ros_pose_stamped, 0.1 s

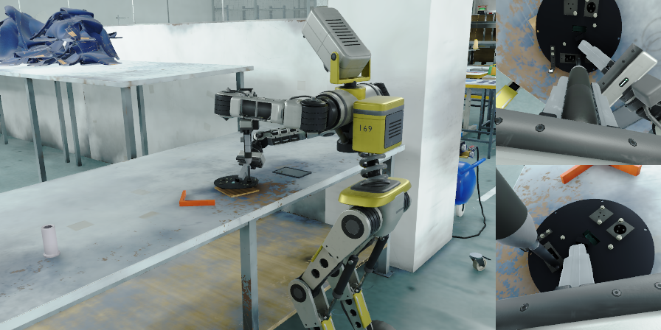R 501 46 43, -15 81 -57, 98 18 0, 0. L 468 35 167, -1 -1 -100, 53 -85 0, 30. Base. Camera -794 1528 649, 62 -73 -27, -77 -64 -3
right_pose: {position: {x: 0.5010, y: 0.0458, z: 0.0431}, orientation: {x: -0.568, y: -0.680, z: -0.297, w: 0.355}}
right_gripper: {position: 0.0000}
left_pose: {position: {x: 0.4680, y: 0.0354, z: 0.1673}, orientation: {x: 0.961, y: 0.276, z: -0.004, w: 0.002}}
left_gripper: {position: 0.0302}
base: {forward: 0.0000, left: 0.0000, turn_left: 0.000}

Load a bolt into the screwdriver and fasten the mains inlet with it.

right_pose: {position: {x: 0.5012, y: 0.0451, z: 0.0412}, orientation: {x: -0.570, y: -0.680, z: -0.295, w: 0.354}}
left_pose: {position: {x: 0.4680, y: 0.0355, z: 0.1632}, orientation: {x: 0.961, y: 0.275, z: -0.005, w: 0.003}}
left_gripper: {position: 0.0203}
